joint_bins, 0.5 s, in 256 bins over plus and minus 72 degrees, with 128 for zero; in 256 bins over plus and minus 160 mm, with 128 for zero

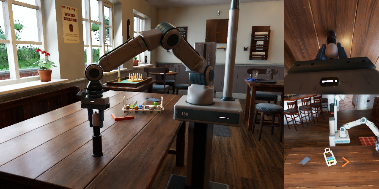R joints 20 54 -31 74 30 60 122, 555 -383 140, 0 0 -100, 3 -100 0, 34. Torso joints 529. Base. Camera 1313 99 444, -92 -33 -19, -34 94 0

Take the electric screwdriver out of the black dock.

126 117 124 124 123 143 130 0 128 128 128 128
